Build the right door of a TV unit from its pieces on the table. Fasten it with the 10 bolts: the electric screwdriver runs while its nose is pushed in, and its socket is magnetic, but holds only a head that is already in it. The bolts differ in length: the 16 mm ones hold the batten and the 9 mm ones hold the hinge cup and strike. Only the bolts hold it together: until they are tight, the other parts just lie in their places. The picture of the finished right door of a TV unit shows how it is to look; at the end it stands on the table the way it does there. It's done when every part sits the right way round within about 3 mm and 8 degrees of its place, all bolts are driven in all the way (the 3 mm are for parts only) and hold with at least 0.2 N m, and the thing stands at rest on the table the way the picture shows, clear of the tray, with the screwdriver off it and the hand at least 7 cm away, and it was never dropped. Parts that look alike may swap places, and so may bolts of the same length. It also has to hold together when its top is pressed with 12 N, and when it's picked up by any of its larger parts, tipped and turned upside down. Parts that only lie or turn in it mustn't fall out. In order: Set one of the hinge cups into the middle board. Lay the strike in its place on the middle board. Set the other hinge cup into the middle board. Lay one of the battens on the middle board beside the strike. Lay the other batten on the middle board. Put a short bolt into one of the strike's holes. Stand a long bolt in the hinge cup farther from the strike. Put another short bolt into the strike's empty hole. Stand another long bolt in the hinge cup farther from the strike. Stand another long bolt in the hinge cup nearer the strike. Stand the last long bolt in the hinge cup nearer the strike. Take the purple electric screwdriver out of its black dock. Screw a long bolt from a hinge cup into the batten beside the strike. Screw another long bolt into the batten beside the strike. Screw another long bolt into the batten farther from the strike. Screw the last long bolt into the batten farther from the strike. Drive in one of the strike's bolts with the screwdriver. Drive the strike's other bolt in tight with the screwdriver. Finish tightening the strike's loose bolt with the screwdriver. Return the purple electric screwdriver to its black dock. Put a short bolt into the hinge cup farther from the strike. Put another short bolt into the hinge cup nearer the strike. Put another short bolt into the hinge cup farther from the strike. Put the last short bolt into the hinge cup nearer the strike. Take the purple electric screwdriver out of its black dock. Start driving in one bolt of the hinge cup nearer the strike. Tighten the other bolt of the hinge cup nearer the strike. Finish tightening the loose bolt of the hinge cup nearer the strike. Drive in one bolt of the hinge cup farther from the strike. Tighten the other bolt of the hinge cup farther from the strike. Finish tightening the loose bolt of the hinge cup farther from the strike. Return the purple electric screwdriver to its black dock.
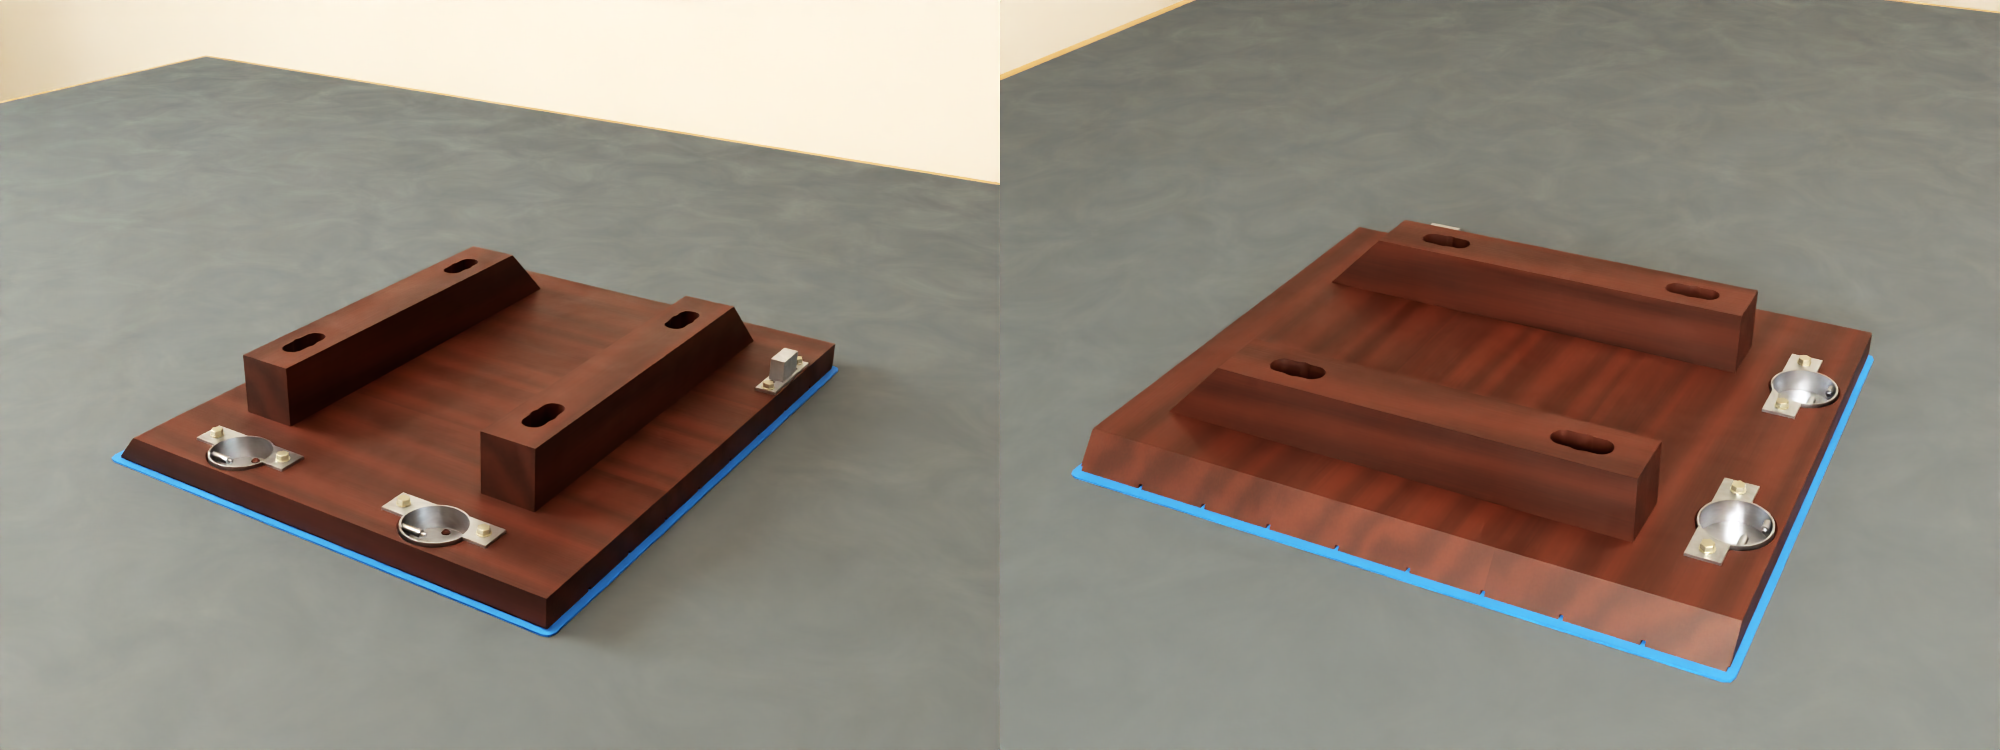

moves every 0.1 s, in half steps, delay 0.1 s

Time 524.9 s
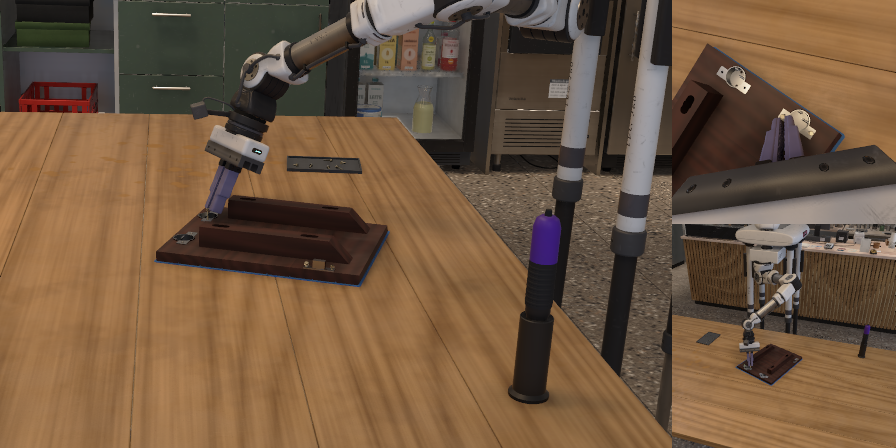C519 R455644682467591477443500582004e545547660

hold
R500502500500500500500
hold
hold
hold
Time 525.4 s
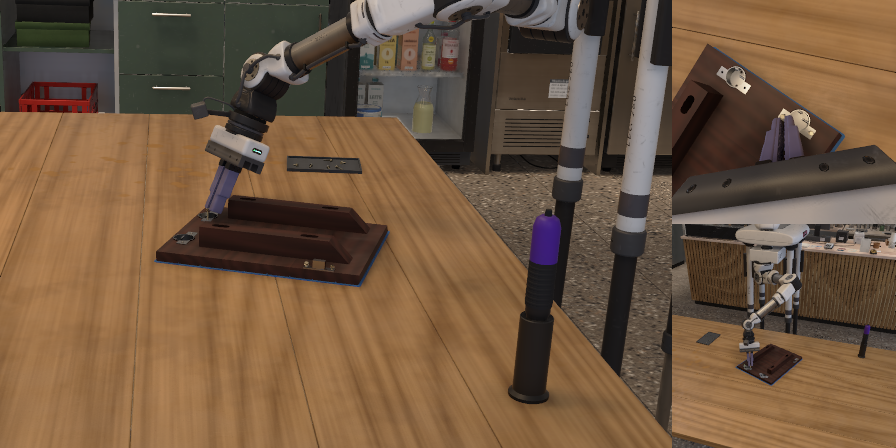C519 R455644682467591477443500582004e545546660

hold
hold
hold
hold
hold
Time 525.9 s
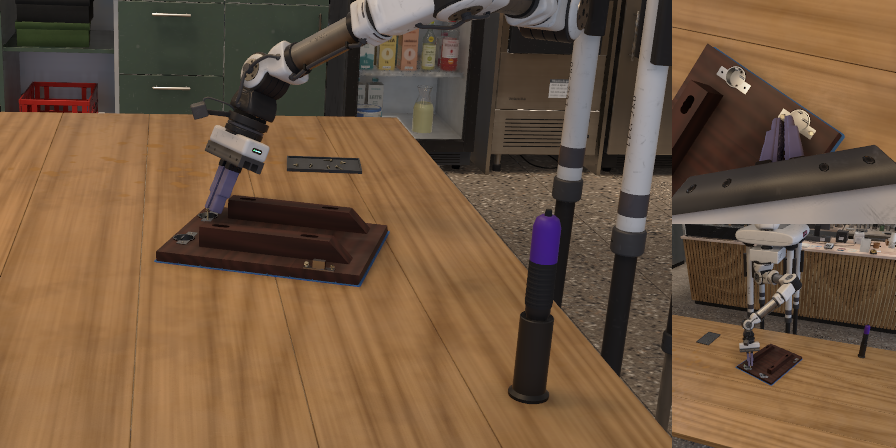C519 R455644682467591477443500582004e545546660

hold
hold
R500504500502500498500
hold
hold
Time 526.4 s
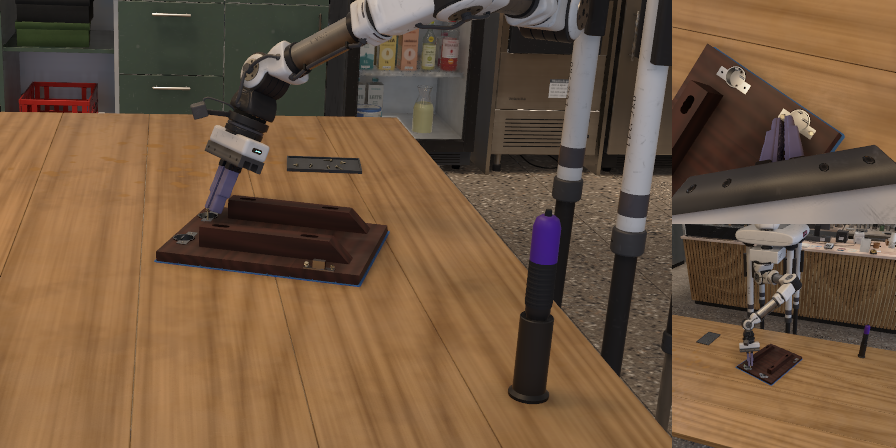C519 R455644682467592477443500582004e545547660

R500506500
R502506500
R500506500
R500506498
R498506500
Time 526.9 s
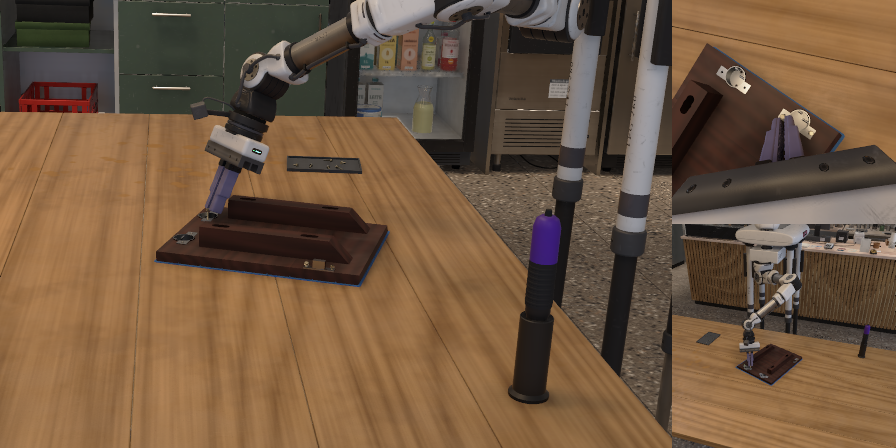C519 R455644682467592477443500582004e545547659

R498506502
R500506502
R502506502
hold
R504504500
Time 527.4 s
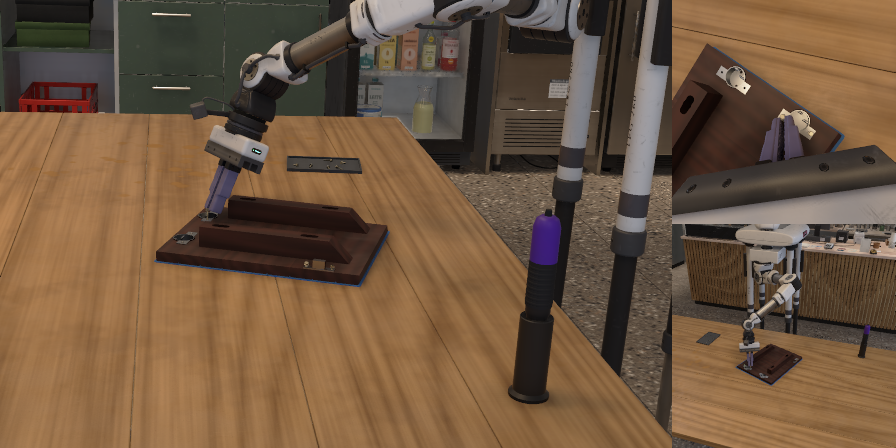C519 R455644682467592477443500582004e545547660

R504506498
hold
R500506496
R498506496
hold
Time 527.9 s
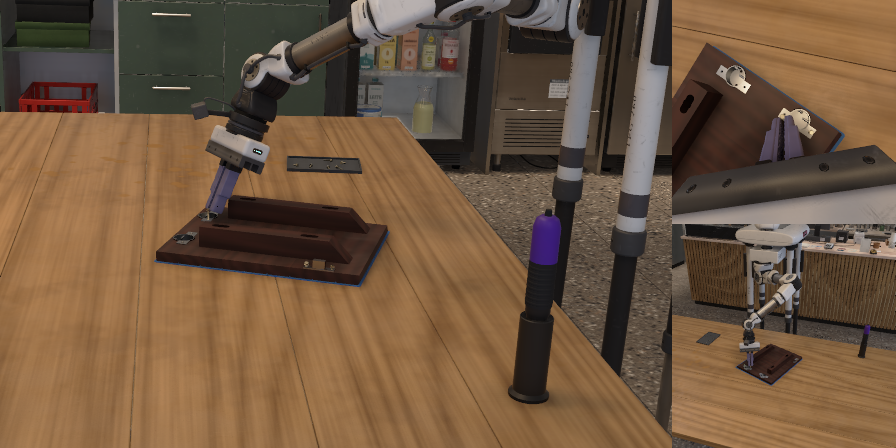C519 R456644682467592478444500583004e545547659

R496506496
R496506498
R496506502
hold
R498506506
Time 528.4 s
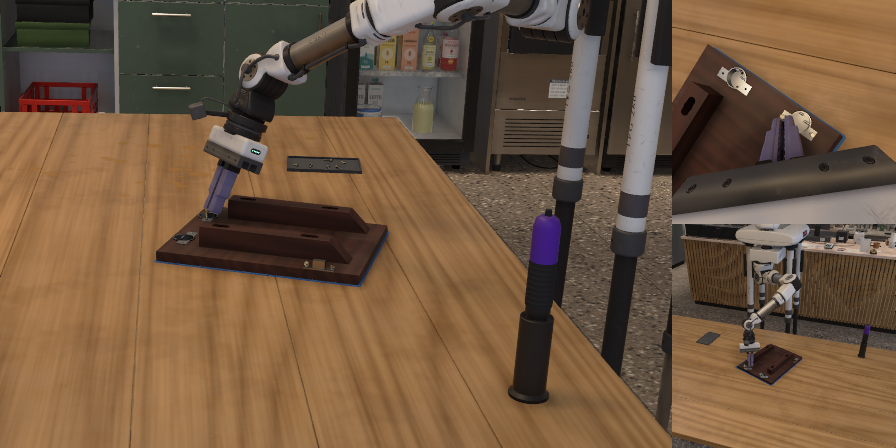C519 R455644682467592477443500582004e545547660

R500506508
R502506508
hold
R500502502
R500502502500500500500
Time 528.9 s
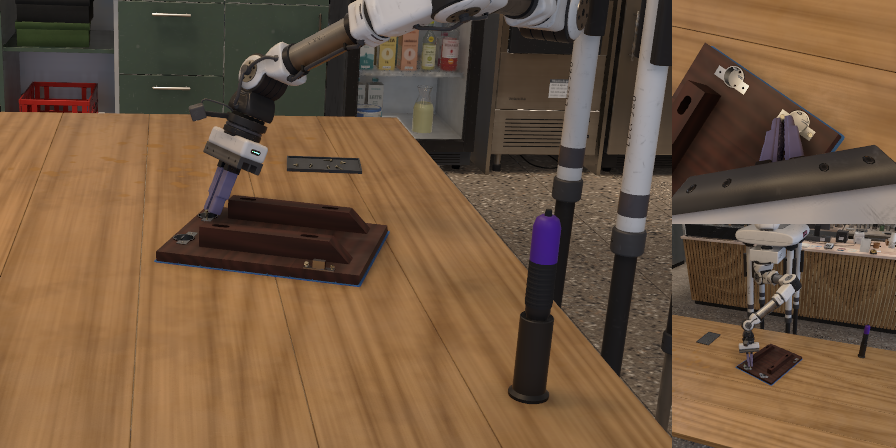C519 R455645683467592477443501582004e544547660

hold
R500504500
R500506500500500500500
R500506500
R500506500
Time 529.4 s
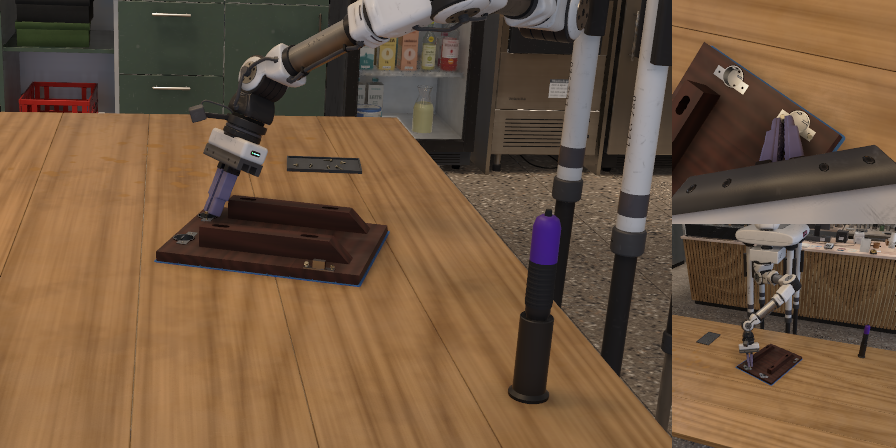C519 R455645682467592477443501582004e544547660

R500508500
R500508500500500498500
hold
R502508500
R502506498500500500500
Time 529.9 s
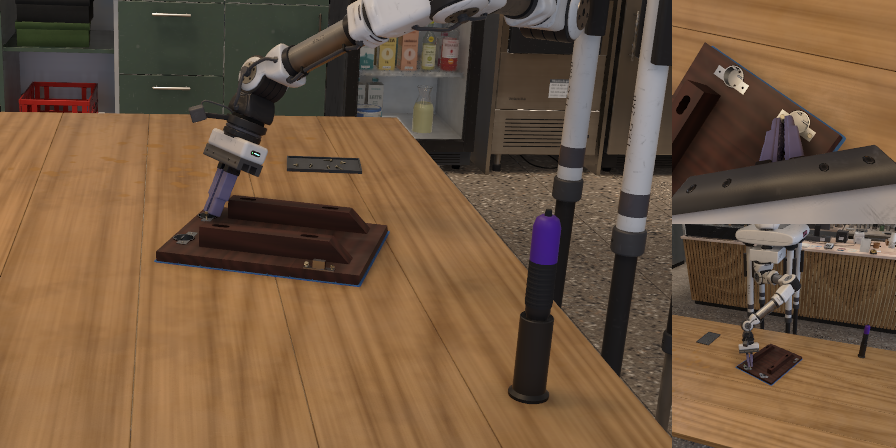C519 R455645683467591476443502582004e544547660

hold
R500500500500500500500
hold
hold
hold
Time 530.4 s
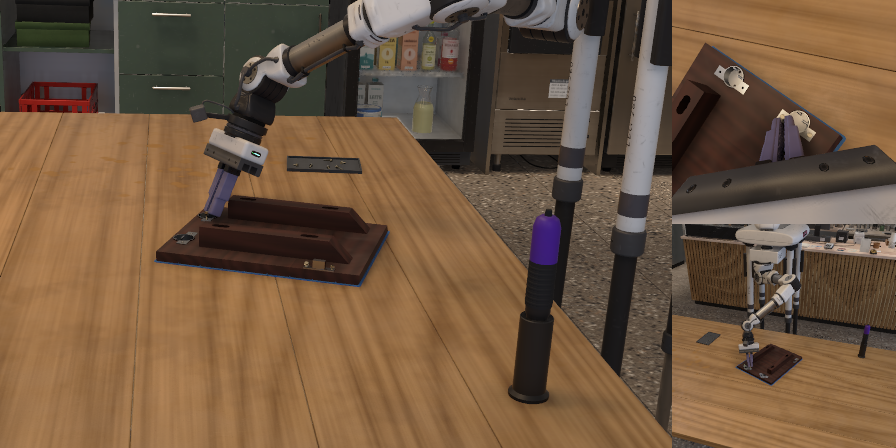C519 R455645683467591475443501582004e544547660

hold
hold
hold
hold
hold
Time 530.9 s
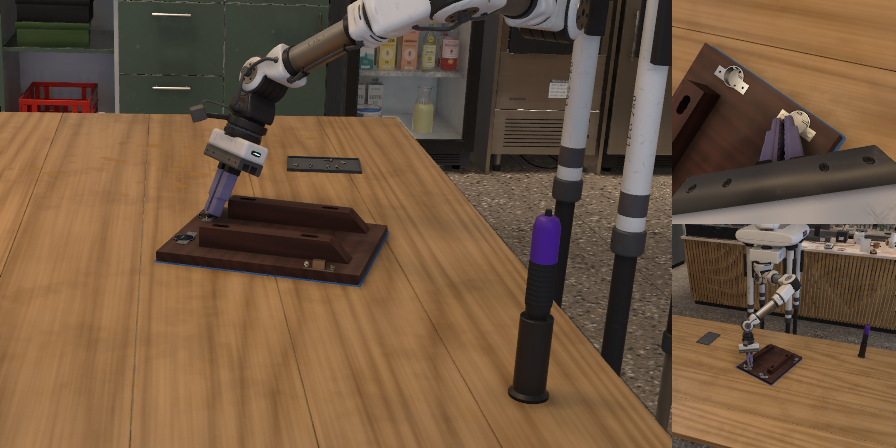C519 R455645683467591476443501582004e544547660

R500502500500500500514
hold
hold
hold
hold
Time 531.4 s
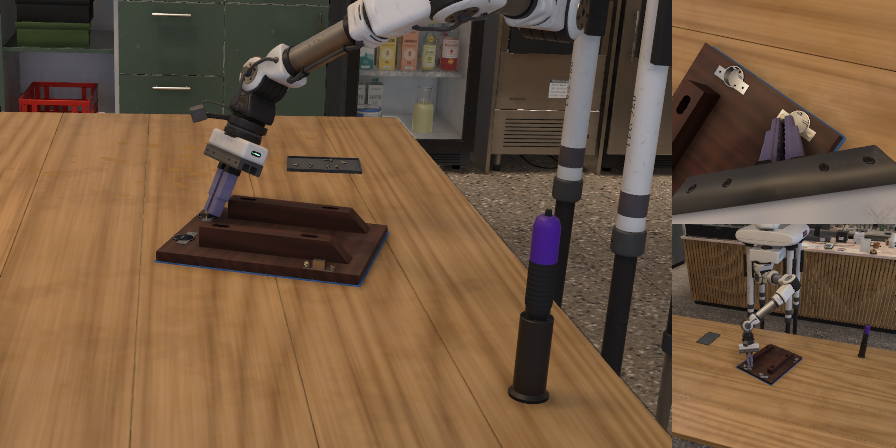C519 R455645683467591475443501582013e544547660

hold
hold
hold
hold
hold
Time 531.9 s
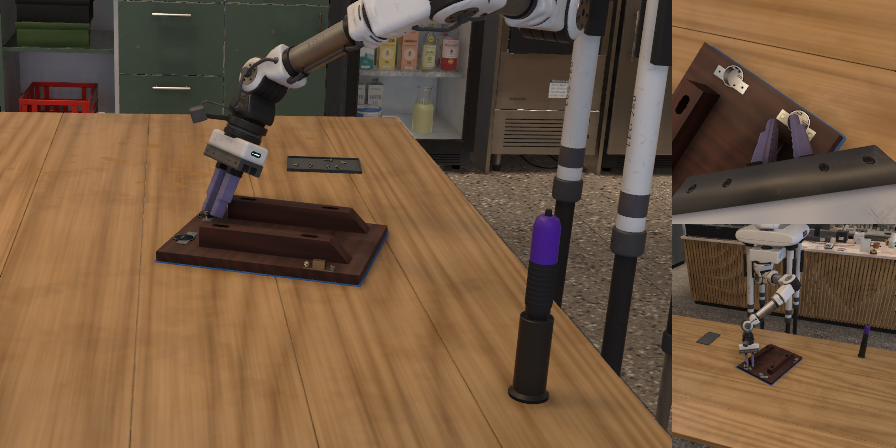C519 R455646683467591476443501582018e544547660

hold
hold
hold
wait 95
R500490500
R502474502500500500511
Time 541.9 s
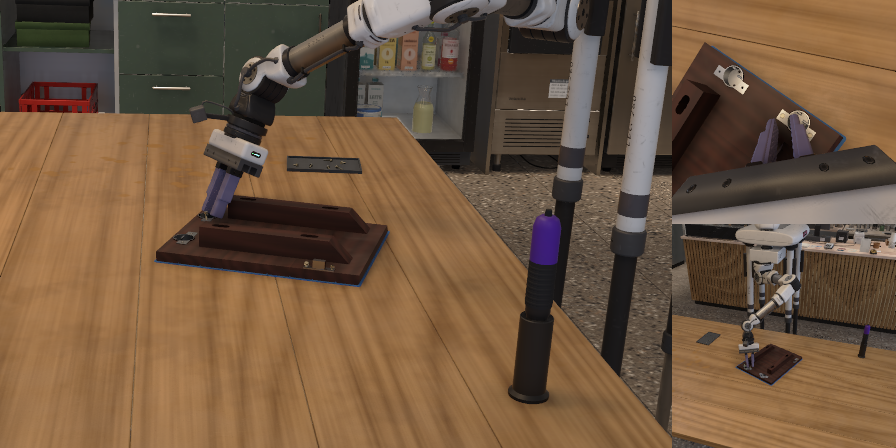C519 R455646683467591476443501582018e544547660

R508462518502506496500
R517458538508512490500
R519460556512520484500
R521464564512526478500
R523468570511530476500
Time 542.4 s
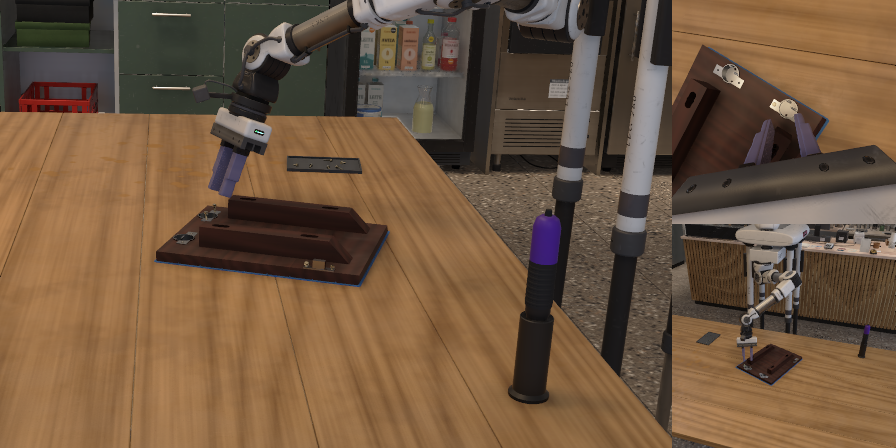C519 R458637689471594482450501586029e546541660

R526470571511530476500
R528470571511528474500
R526470573509528474500
R524472574507528474500
R524474574507530474500
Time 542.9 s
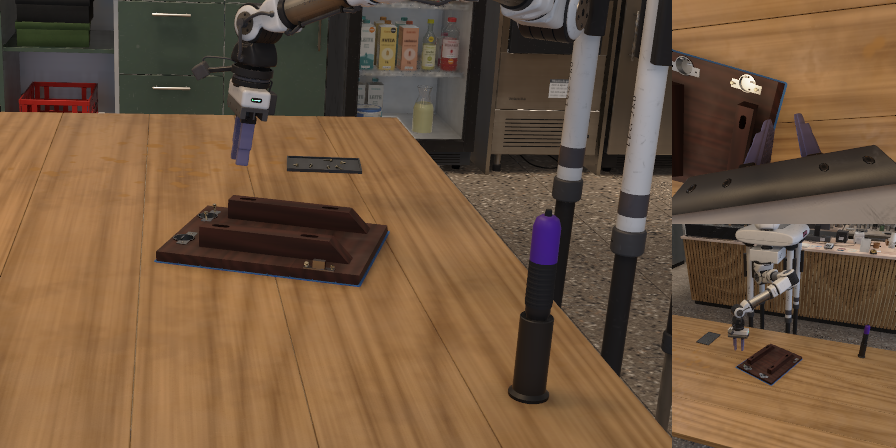C519 R465629708490599497474501597029e542539664

R528480571505530472500
R530484571503528472500
R530490573501528472500
R528492573499528472500
R530494573499528472500
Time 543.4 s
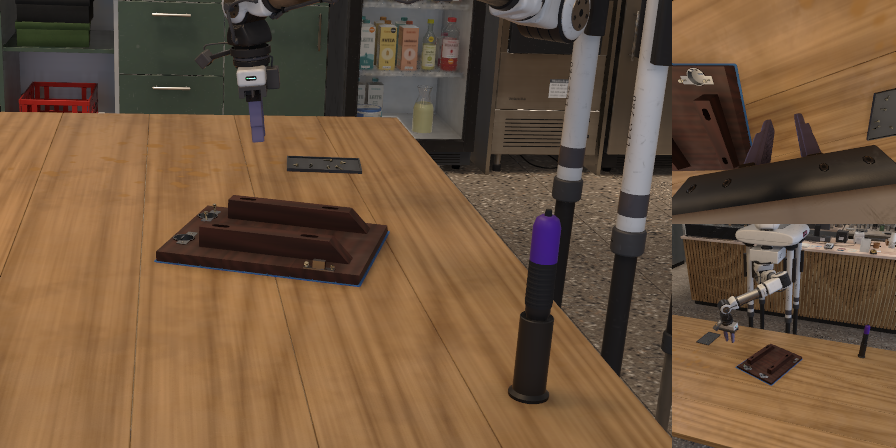C519 R472624727514599500501500600029e532541673

R534498573497528474500
R536506571495530474500
R536512571493530474500
R536516571493528474500
R534518573491528474500
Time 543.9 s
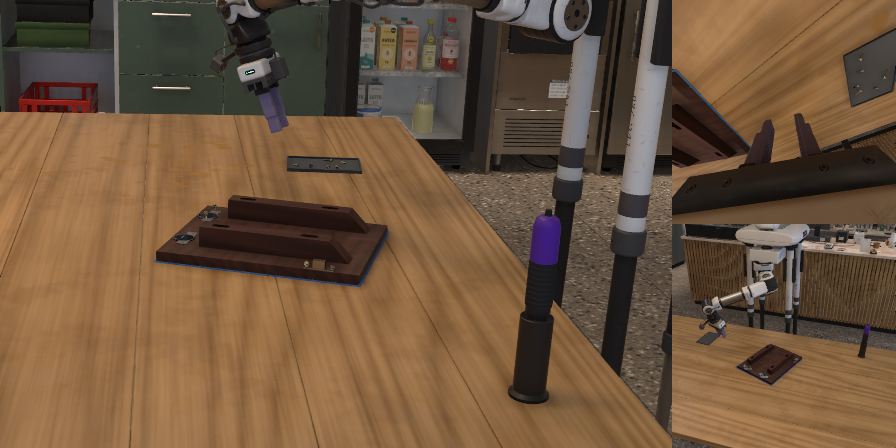C519 R480624746536593490527500596029e519545688

R536524573489530474500
R540528573489530474500
R542532571487528476500
R544530571486528478500e472534601
R544530571486528478500
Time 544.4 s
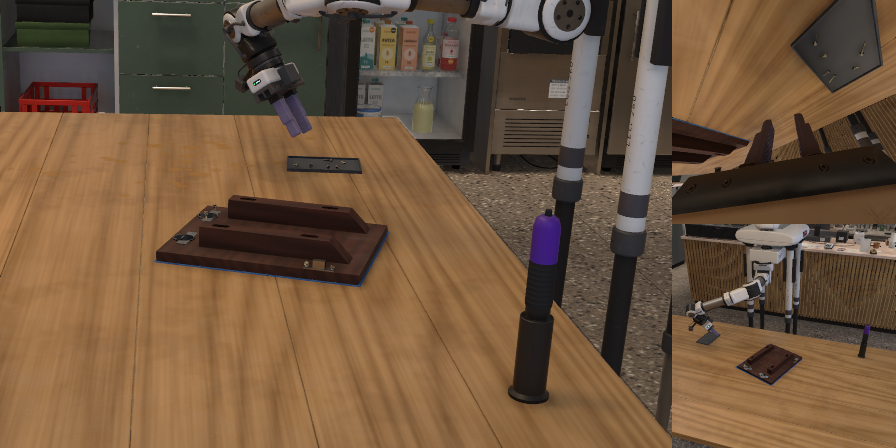C519 R490630765551581470551499586029e508554711

R540530571484530478500
R535532569484528480500
R533532563484526482500
R525528547488520488500
R517524532492514492500
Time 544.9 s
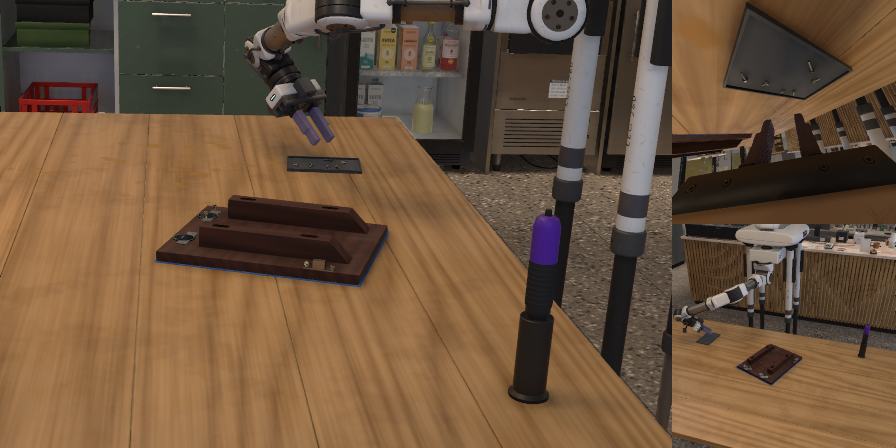C519 R501638782554564446571499570029e505566739

R508516516
hold
R500502500500500500500
hold
hold
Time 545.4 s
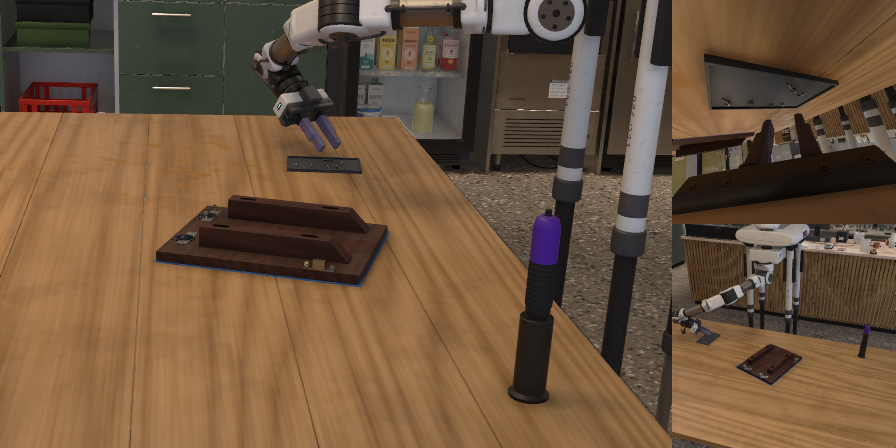C519 R503642787553560440575499566029e506570747

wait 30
R502502498500500500490
R506508492
R512516486500500500483
R516524482
R518528482
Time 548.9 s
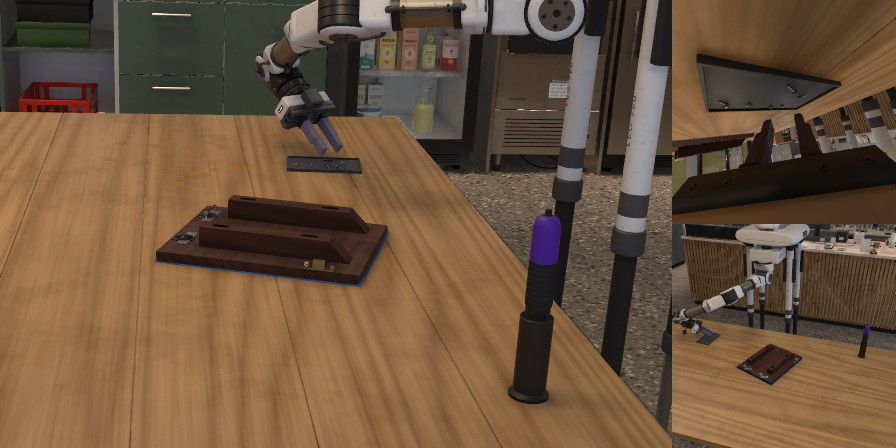C519 R504644785553560440575499566024e506570745

R516524486
R512516490
R508510492
R504508494
R502506498
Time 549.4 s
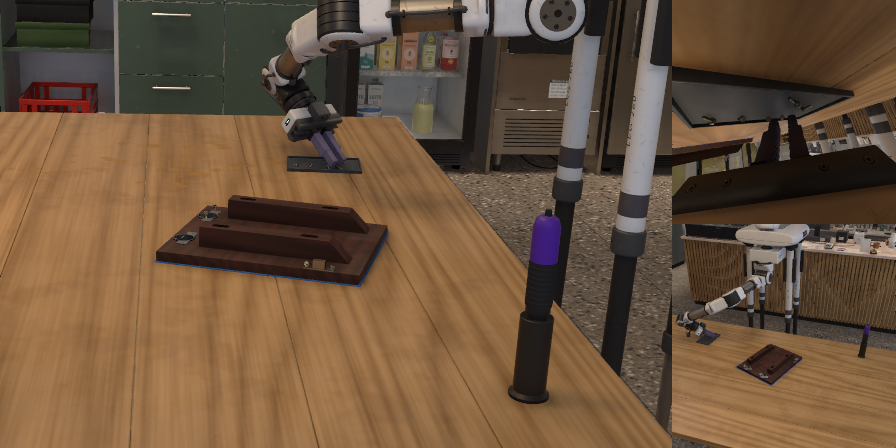C519 R508649782553560440575499566012e506573742

Re500494504
hold
hold
hold
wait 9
R500502500500502500487
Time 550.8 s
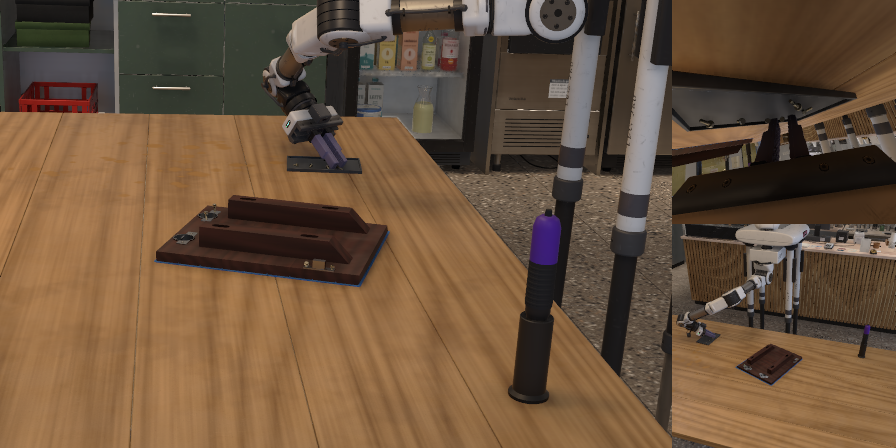C519 R508649781553560440575499566012e506572742

hold
hold
hold
hold
hold
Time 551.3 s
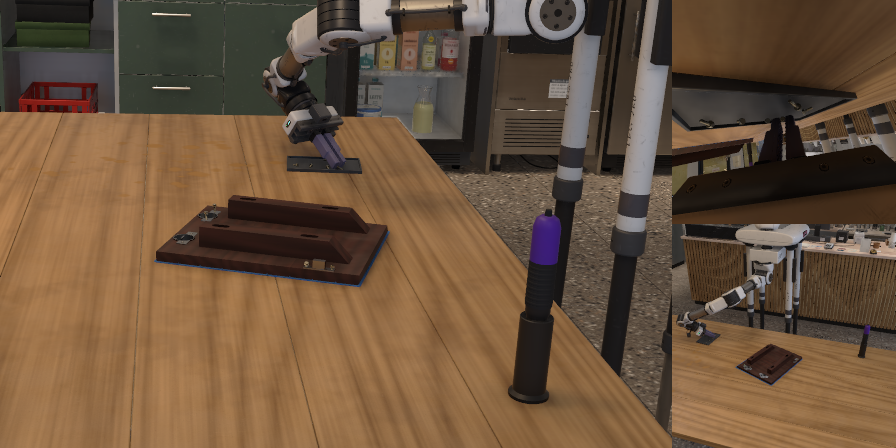C519 R508649781552560439576500565006e506572742

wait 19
R500500500
R500488500
R498472496502498502500
R488462480506492506500
R473460459510486510500
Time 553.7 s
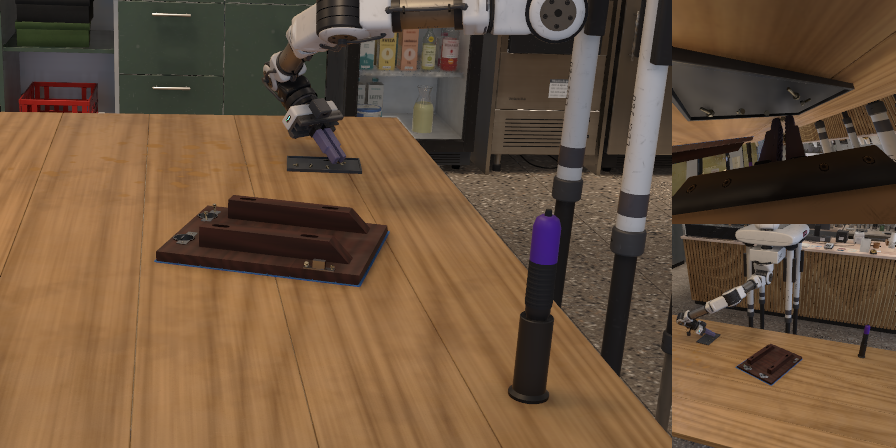C519 R508646781552561441575500566006e506570741

R461464439514482514500
R454466427516478518500
R452468421518478520500
R452468417518478522500
R450472417516476522500
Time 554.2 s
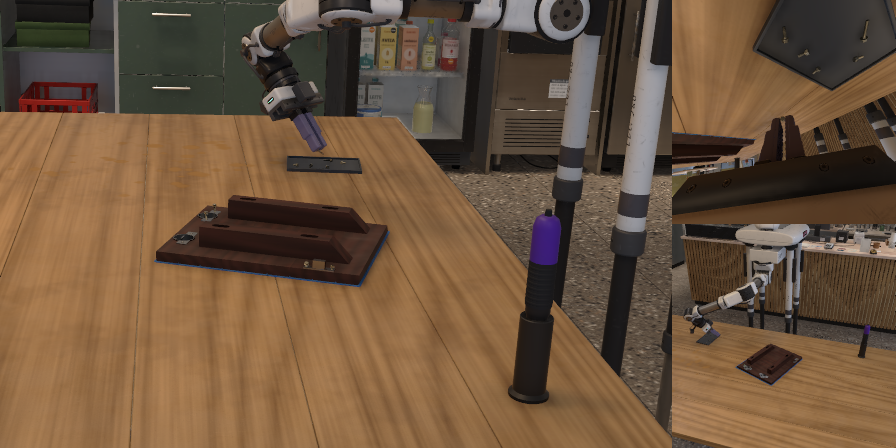C519 R497637764551576460563499578006e506559717

R448474417515476524500e536458403
R450478415515476524500
R452478415513476526500
R450482413513476526500
R448482413513476528500
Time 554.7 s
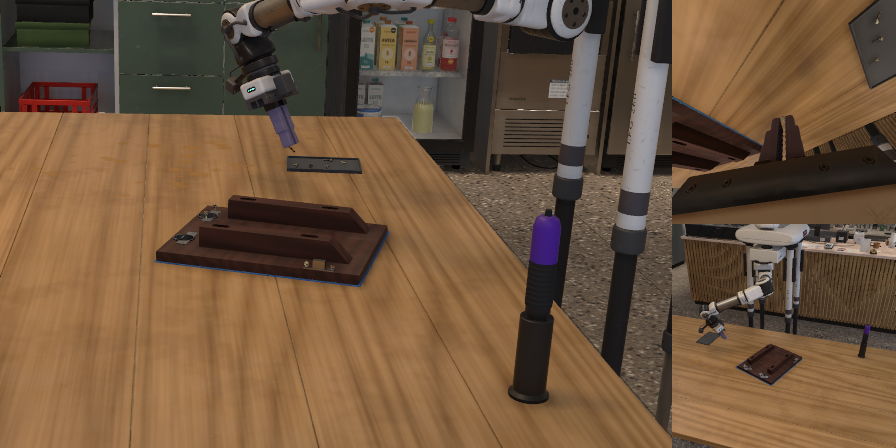C519 R484630742539590481544500590006e516549691

R452484413511476528500
R456486415509476528500
R460490417509476530500e559482441
R462494417507474530500
R464500417505474530500
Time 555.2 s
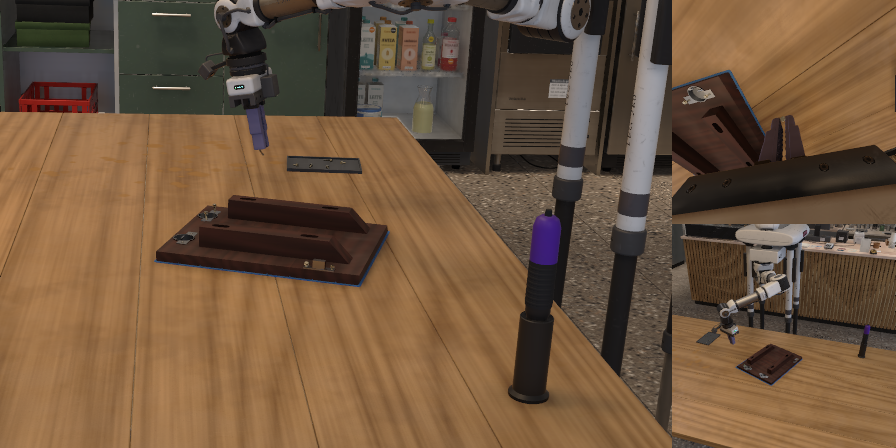C519 R472627719517598496523500597006e531544672

R464502415505476530500
R466510413505476530500
R466514411503474530500
R466516411499474530500
R470518413499476532500
